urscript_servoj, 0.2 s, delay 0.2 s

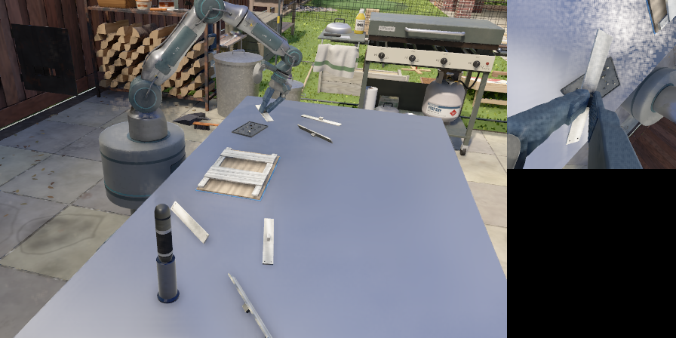R joints -27 32 93 -1 80 -92, 455 216 88, -38 -20 -90, -79 -44 43, 6. Torso joints 6. Base. Camera 828 -1430 668, -21 87 -45, 97 26 4
servoj([-0.4730, 0.5601, 1.6187, -0.0097, 1.4010, -1.6042])
rq_move(239)
set_torso([0.006])
set_base([0.000, 0.000, 0.0000])

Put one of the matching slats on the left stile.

servoj([-0.3548, 0.4997, 1.7323, -0.1860, 1.3427, -1.8935])
rq_move(246)
